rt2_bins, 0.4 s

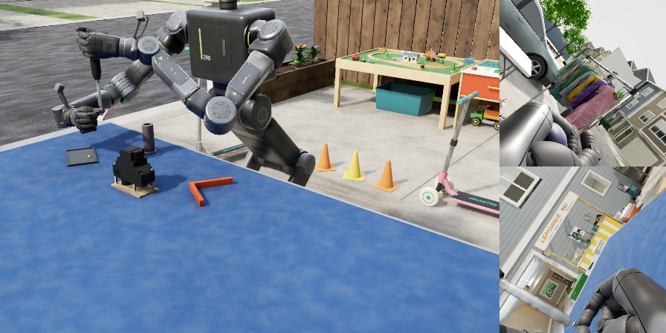R 475 -116 942, -56 80 19, 82 57 0, 0, tips 17 40 106, 19 53 108, 7 44 69, -10 41 61, -21 40 56. L 490 -186 1175, 17 -98 11, -98 -18 -10, 0, tips 35 -63 103, 20 -36 69, 5 -35 69, -9 -31 64, -22 -32 59. Base. Camera 1397 1328 1423, -69 -62 -38, -66 75 0

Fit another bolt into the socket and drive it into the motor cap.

0 128 128 129 128 128 128 255 128 128 128 128 128 128 128 128 128 128 128 128 128 128 128 125 130 127 124 140 82 255 128 128 128 128 128 128 128 128 128 128 128 128 128 128 128 128 128 128
